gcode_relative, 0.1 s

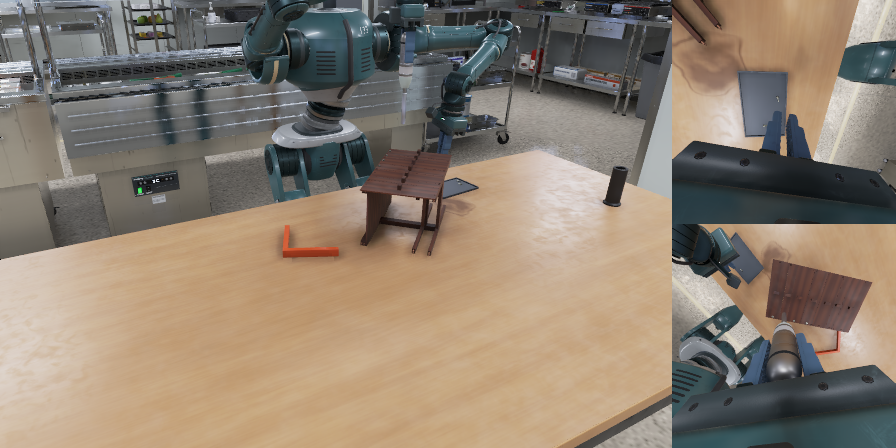R 378 37 416, 1 1 -100, 93 -36 0, 34. L 300 241 112, -10 -7 -99, -99 10 9, 9. Base. Camera 1476 -725 621, -79 41 -45, 46 89 0

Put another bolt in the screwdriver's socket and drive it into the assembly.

T1 G91 G1 X0.0 Y0.0 Z0.0 A0.0 B0.0 C0.0 S0.0
T2 G91 G1 X0.0 Y1.8 Z-19.2 A2.7 B-1.5 C1.7 S9.6
